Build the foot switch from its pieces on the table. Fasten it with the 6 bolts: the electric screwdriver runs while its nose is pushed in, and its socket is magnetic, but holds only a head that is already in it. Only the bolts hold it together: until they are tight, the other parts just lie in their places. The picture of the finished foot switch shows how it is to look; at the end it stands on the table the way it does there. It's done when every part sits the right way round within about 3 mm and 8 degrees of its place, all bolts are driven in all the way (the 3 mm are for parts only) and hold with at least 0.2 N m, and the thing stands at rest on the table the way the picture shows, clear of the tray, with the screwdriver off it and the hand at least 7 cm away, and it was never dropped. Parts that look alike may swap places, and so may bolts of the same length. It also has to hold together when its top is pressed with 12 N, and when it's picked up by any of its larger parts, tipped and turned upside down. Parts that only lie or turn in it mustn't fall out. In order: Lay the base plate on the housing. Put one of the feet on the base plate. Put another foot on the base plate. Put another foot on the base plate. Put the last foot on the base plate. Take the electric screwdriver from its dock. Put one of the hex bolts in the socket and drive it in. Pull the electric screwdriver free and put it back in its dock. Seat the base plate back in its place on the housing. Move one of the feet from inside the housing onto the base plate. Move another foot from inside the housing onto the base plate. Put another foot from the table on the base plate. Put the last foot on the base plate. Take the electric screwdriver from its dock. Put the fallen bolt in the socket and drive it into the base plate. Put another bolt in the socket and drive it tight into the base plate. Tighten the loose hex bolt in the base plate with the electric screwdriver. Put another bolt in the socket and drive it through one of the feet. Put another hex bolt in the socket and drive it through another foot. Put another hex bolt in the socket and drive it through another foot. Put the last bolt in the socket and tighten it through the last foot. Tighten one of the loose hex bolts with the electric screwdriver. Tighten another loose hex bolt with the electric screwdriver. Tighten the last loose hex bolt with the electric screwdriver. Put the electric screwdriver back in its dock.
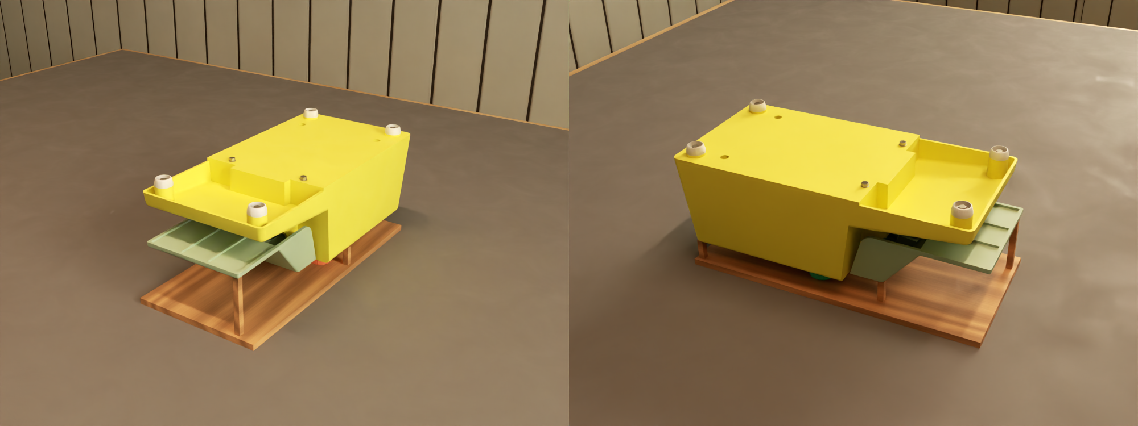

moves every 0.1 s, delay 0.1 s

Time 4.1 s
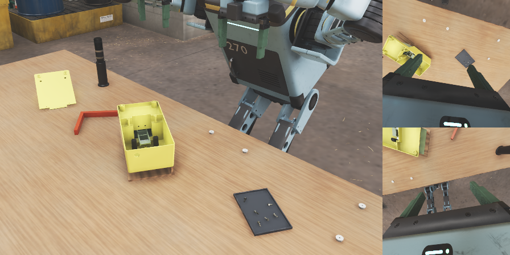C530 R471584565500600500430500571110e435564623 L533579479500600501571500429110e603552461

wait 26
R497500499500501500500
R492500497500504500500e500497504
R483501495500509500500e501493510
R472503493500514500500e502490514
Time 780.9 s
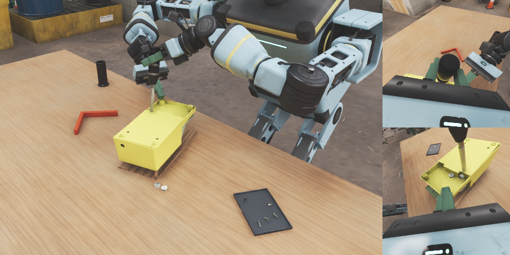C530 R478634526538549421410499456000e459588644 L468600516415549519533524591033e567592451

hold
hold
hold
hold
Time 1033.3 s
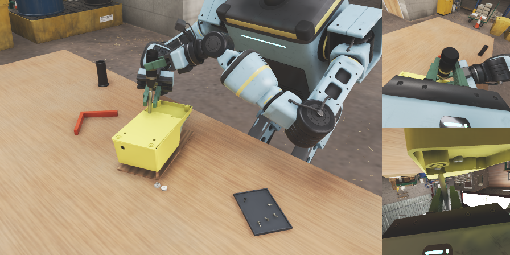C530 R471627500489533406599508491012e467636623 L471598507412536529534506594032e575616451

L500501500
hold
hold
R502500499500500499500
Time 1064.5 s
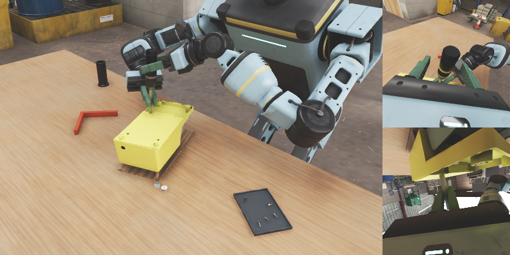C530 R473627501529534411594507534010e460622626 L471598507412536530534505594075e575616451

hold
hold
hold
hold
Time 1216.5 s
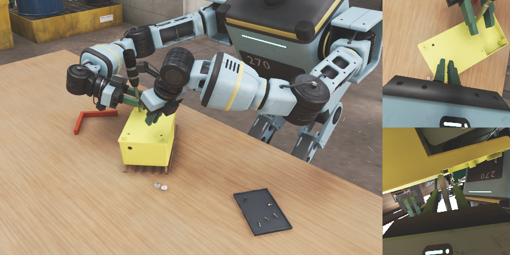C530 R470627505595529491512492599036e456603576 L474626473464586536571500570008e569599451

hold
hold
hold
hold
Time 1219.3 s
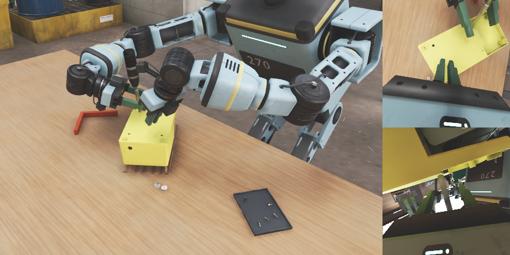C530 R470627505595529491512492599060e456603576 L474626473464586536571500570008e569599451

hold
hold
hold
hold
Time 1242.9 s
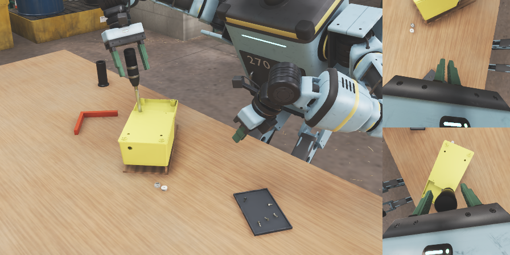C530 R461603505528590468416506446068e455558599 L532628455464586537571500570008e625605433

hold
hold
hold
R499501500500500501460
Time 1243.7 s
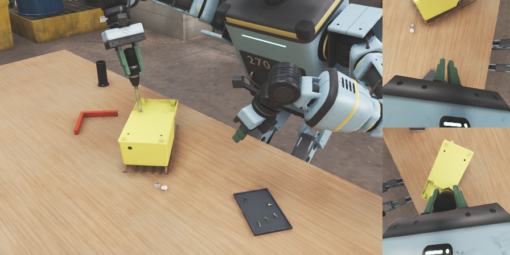C530 R461604505527591468416506446032e455558599 L532628455464586537571500570008e625605433

hold
hold
hold
hold
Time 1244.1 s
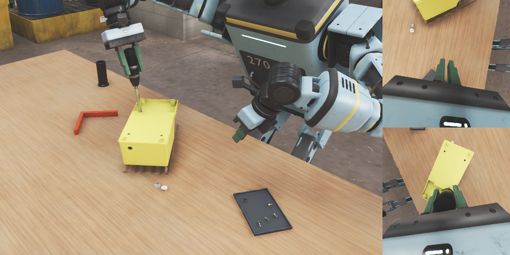C530 R461604505528590468416506446032e455558599 L532628455464586537571500570008e625605433

hold
hold
hold
hold
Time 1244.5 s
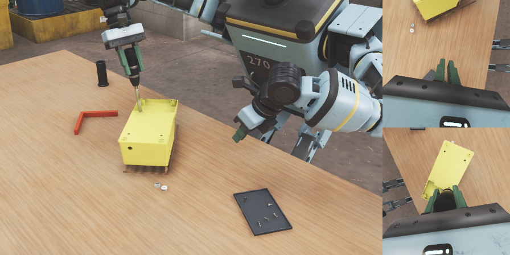C530 R461604505528590468416507446032e455558599 L532628455464586537571500570008e625605433

R499499501
hold
hold
hold
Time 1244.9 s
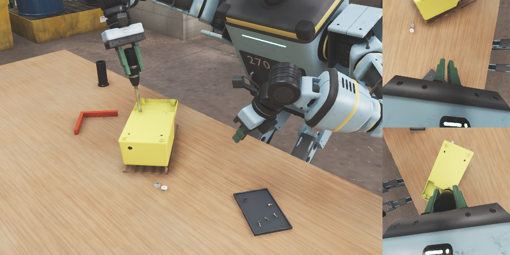C530 R461604505528590467416506446032e455558599 L532628455464586537571500570008e625605433

R500500500
hold
hold
hold
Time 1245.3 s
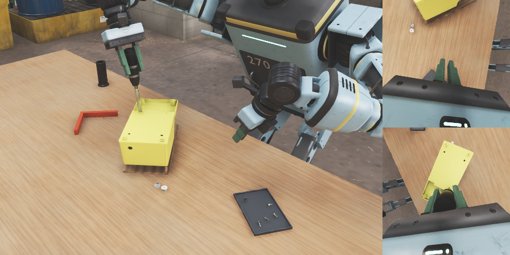C530 R461603505528590467416506446032e455558599 L532628455464586537571500570008e625605433

R499501500
R499500500501497500500
R499501500501491500500
R500500500500485501500
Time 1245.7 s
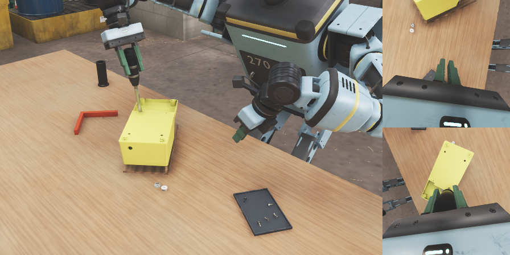C530 R461603505529590468418507443032e455558599 L532628455464586537571500570008e625605433

R501500500500483501500
R501500499500483501500
R500501499500482501500
R500501499500482501500
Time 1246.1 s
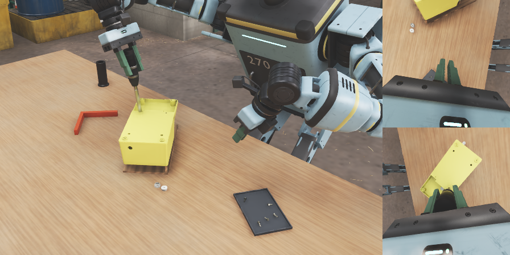C530 R462603504536590477435507424032e455560594 L532628455464586537571500570008e625605433

R501501499500483502500
R501501500500483501500
R500501500500483501500
R500501499500483502500
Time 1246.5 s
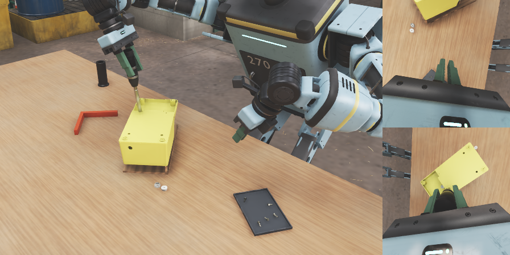C530 R462603504541590487457507410032e455562587 L532628455464586537571500570008e625605433

R500501499500483502500
R500501500499486501500
R500502500499492501500
R499501499
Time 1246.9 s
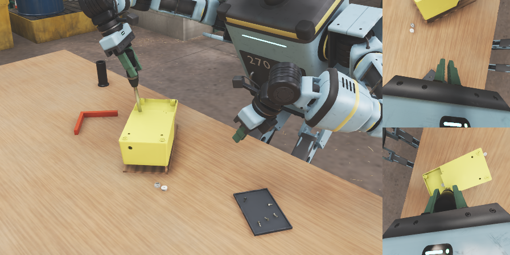C530 R463603504543590497478507403032e457563581 L532628455464586537571500570008e625605433

R499502499
R499501499
hold
hold
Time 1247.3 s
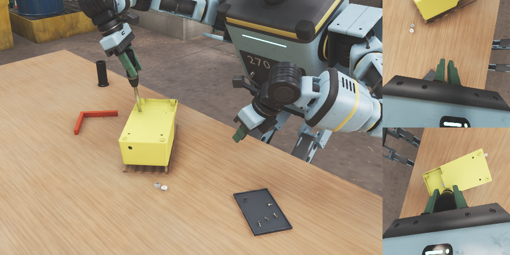C530 R463603504543590497479507402032e457563580 L532628455464586537571500570008e625605433

hold
hold
hold
hold
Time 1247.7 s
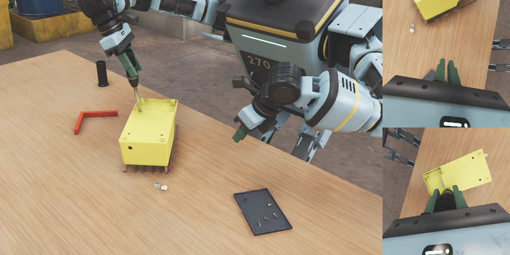C530 R463603504543590497479507402032e457563580 L532628455464586537571500570008e625605433

hold
hold
hold
hold
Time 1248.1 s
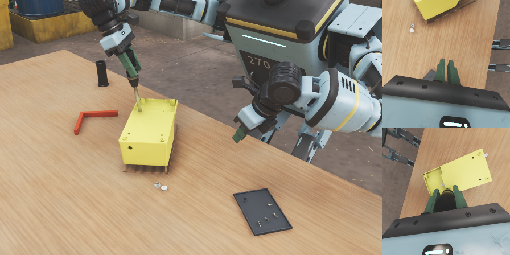C530 R463603504543590497479507402032e457563580 L532628455464586537571500570008e625605433

hold
hold
hold
hold
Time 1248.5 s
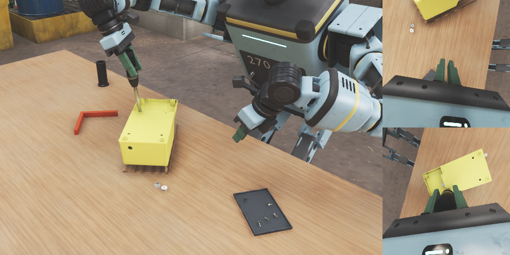C530 R463603504543590497479507402032e457563580 L532628455464586537571500570008e625605433

hold
hold
hold
hold
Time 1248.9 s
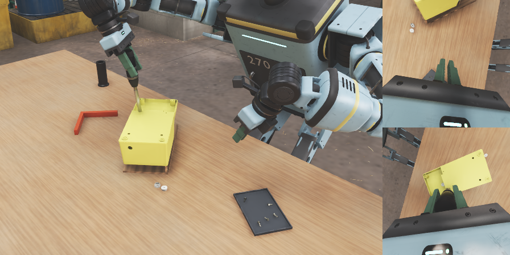C530 R463603504543590497479507402032e457563580 L532628455464586537571500570008e625605433

R499503499
R498502499
hold
hold
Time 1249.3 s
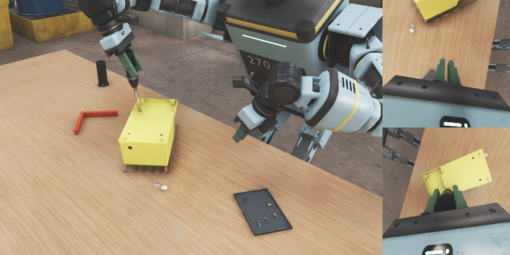C530 R463603504543590497479507402032e457563580 L532628455464586537571500570008e625605433

hold
hold
hold
hold
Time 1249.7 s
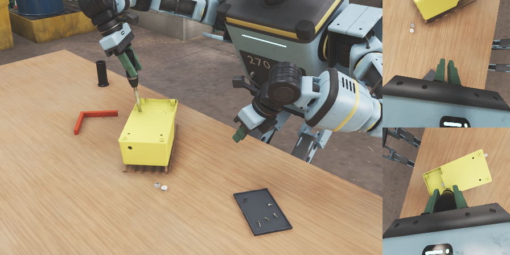C530 R463603504543590497479507402032e457563580 L532628455464586537571500570008e625605433

hold
hold
hold
hold
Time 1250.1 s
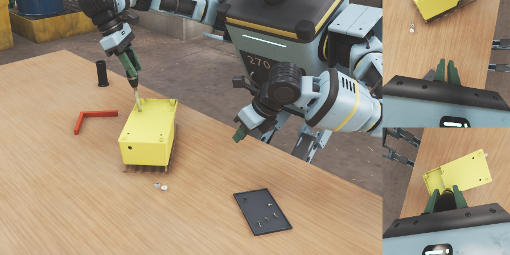C530 R463603504543590497479507402032e457563580 L532628455464586537571500570008e625605433

hold
hold
hold
hold
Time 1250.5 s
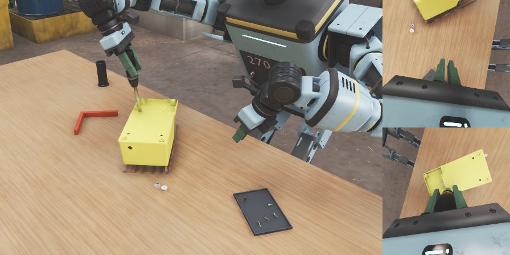C530 R463603504543590497479507402032e457563580 L532628455464586537571500570008e625605433

hold
hold
hold
hold
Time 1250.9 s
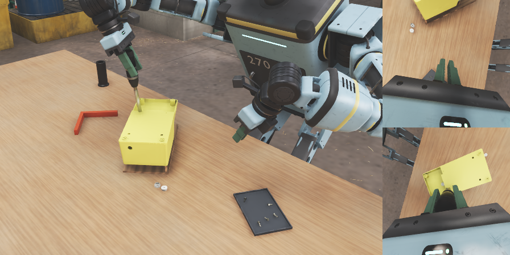C530 R463603504543590497479507402032e457563580 L532628455464586537571500570008e625605433

hold
hold
R499502499500498502500
R499503499500491501500
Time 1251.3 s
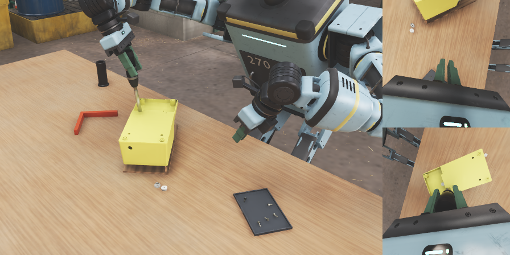C530 R463603504542591497479507402032e457563580 L532628455464586537571500570008e625605433

R499503499500485500500
R500502499499482501500
R501502499499481501500
R500503499499482501500
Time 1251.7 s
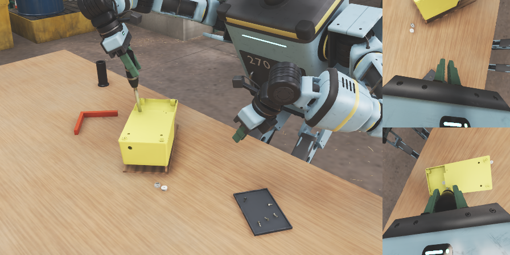C530 R463603504542590507502507400032e459563575 L532628455464586537571500570008e625605433

R500502499500482501500
R500502499500482502500
R500502499499482501500
R500502499499482500500e507496489
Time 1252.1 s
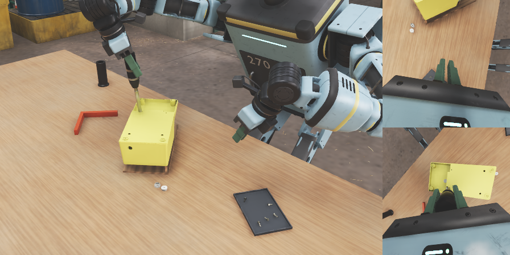C530 R464603504538591518528507404032e461564569 L532628455464586537571500570008e625605433

R500502499500482501500
R501502499500482501500e510491490
R501502499500482501500e511490490
R501501499500482501500e510490491
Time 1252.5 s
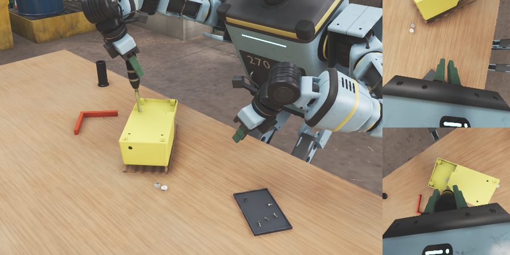C530 R464603505533590527552507415032e464562564 L532628455464586537571500570008e625605433

R501501498500482501500
R501501499500481501500e508492492
R502503499500481500500
R502501499500482500500e507494495
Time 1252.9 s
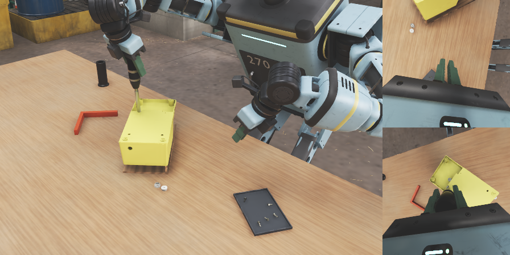C530 R464603505524591535573507432032e468558561 L531628455464586537571500570008e625605433

R502501499500482501500
R502501499499482501500
R502502500499482500500e505493499
R502502499499482500500
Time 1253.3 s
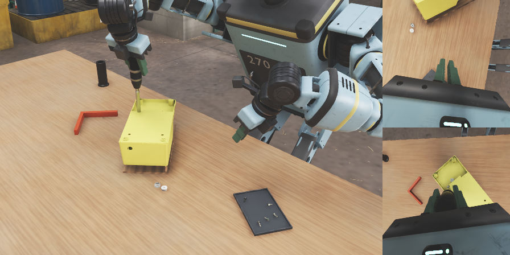C530 R464603506514590540588507454032e470556559 L532628455464586537571500570008e625605433

R502501499499484501500
R502501498499491501500
R501501499499497500500
hold
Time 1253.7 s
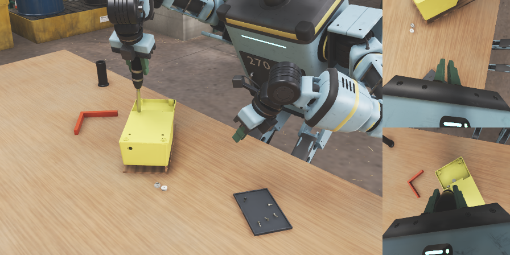C530 R464603506506590543595508470032e472554559 L532628455464586537571500570008e625606433

hold
R502502498
hold
hold
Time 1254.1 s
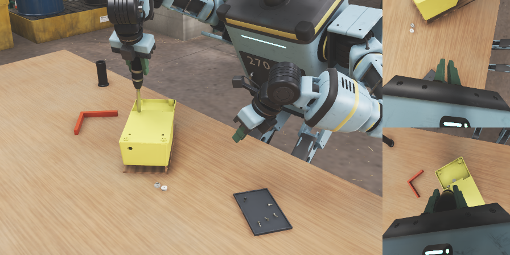C530 R464603506506590542595508470032e472554559 L532628455464586537571500570008e625606433

hold
hold
R501501499499498500500e501496501
R501502499499491500500
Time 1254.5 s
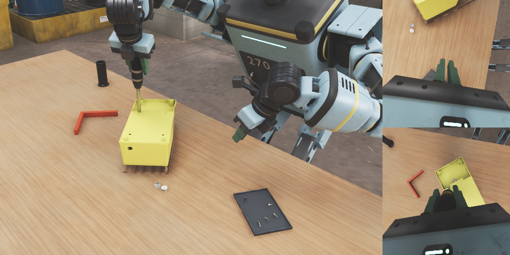C530 R464603506507590542595507470032e472554559 L532628455464586537571500570008e625606433

R502501500499484500500
R502502500499482500500
R501501500499482500500
R501502500499481500500
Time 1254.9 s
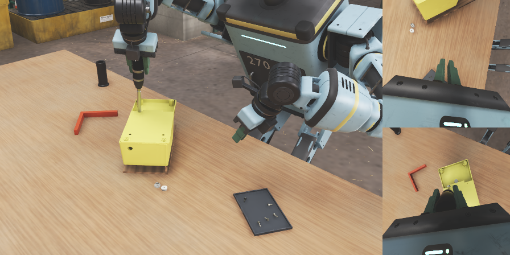C530 R464603506497590543599507492032e472553559 L532628455464586537571500570008e625606433

R501501500499482500500
R501501500499482499500
R501502500499481499500
R501501500499482499500
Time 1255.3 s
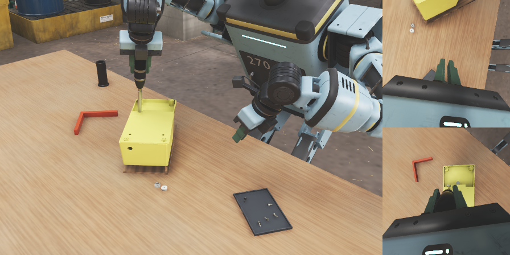C530 R465603507485590540598508519032e472551561 L532628455464586537571500570008e625606433

R500501500500482499500
R499502501500482499500e498495508
R499501501499482499500
R500501501499482499500
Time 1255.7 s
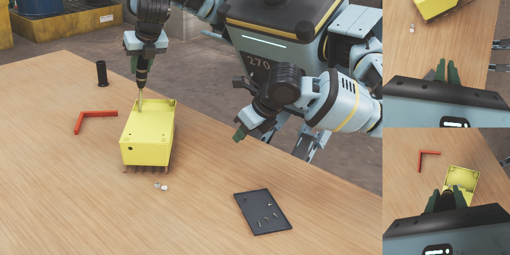C530 R464603507475590535589508544032e471549564 L532628455464586537571500570008e625606433

R500501501499482499500
R499501501500482499500
R500501501500481500500
R499501501500482500500
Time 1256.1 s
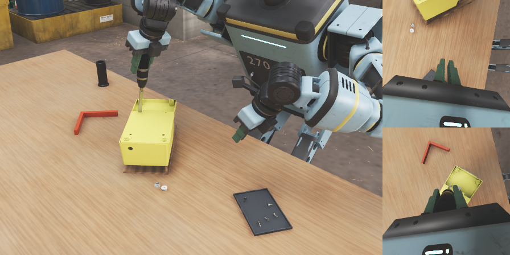C530 R464603507467590528574507566032e469548568 L532628455464586537571500570008e625606433

R499501501499482500500
R499501501500482499500
R499501500500482500500
R499501501500482500500e495497512
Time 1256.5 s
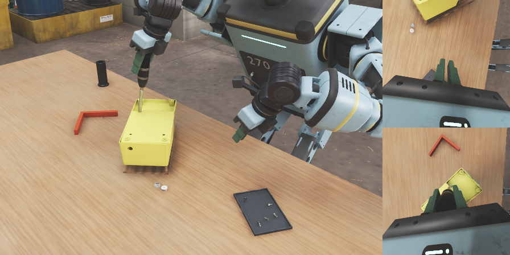C530 R464603508461590518553506584032e467548572 L532628455464586537571500570008e625606433

R499501501499484500500
R499500501499491500500
hold
hold
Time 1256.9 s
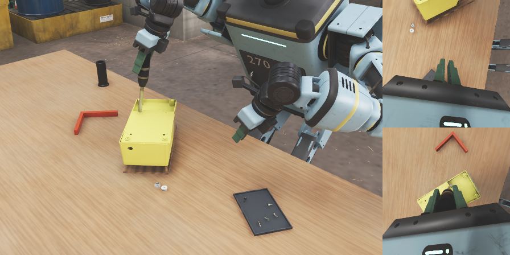C530 R464602508459591511538506592032e465547576 L532628455464586537571500570008e625605433

hold
hold
hold
hold
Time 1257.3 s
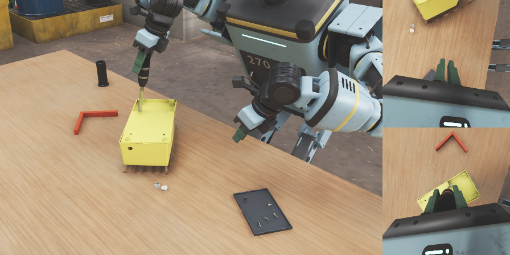C530 R464602508460591511538506592032e465547576 L532628455464586537571500570008e625605433

hold
hold
R499501500499498502500
R498501501499492501500
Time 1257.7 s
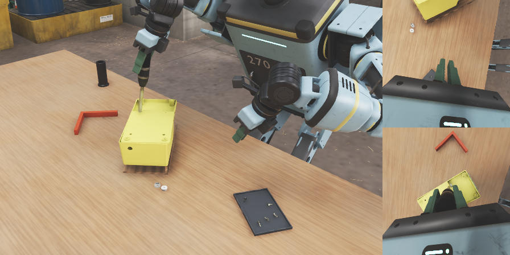C530 R464602508460591511537506593032e465547576 L532628455464586537571500570008e625605433

R498501501499486501500
R497500501499483501500
R497501501499482502500
R497500500498482501500
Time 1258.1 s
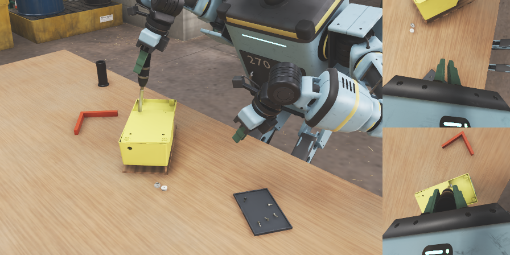C530 R463602508458591502517505598032e464548580 L532628455464586537571500570008e625605433

R497500500498482501500
R497501500498482501500
R497501499499482501500
R498500498499482501500
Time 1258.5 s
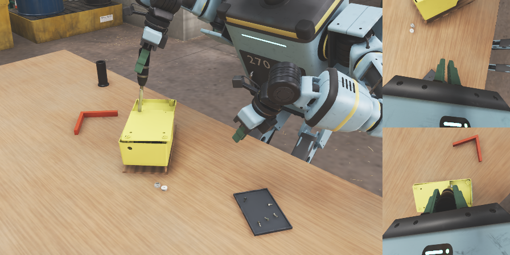C530 R463602509460591491491506599032e461550586 L532628455464586537571500570008e625605433

R498501498498482501500e491513513
R498501498498482501500
R498500498498482501500
R498500497498482500500
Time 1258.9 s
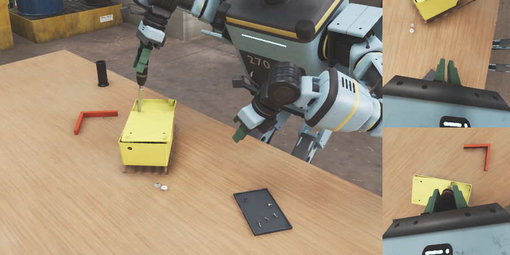C530 R462602508463591481464505593032e458554591 L532628455464586537571500570008e625605433

R498501497498482500500
R498500497498482500500
R499500497497482500500
R499500497497482500500
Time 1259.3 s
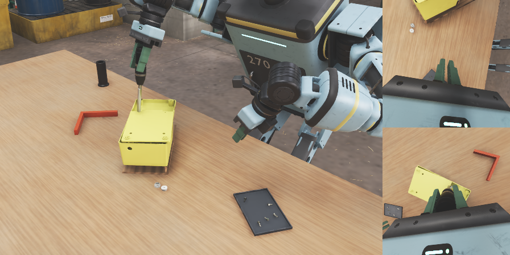C530 R461602508470591473441505581032e456557596 L532628455464586537571500570008e625605433

R499500496497481500500
R499500496497482500500
R500500496497482499500
R499500497498482499500
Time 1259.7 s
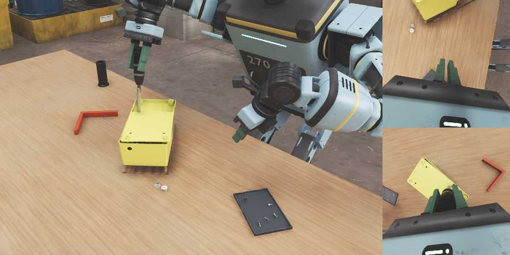C530 R461602508478591464422505562032e454560601 L532628455464586537571500570008e625605433

R500501497499483499500
R500501497499490499500
hold
hold
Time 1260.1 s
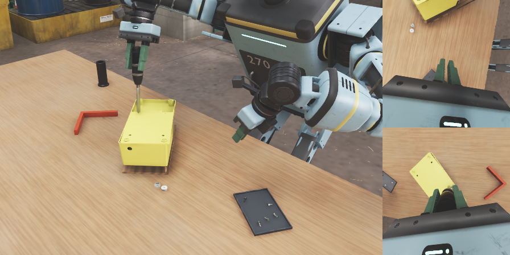C530 R461602507485591461411505546032e453563603 L532628455464586537571500570008e625605433

hold
hold
R501500499499500499500
R500500500
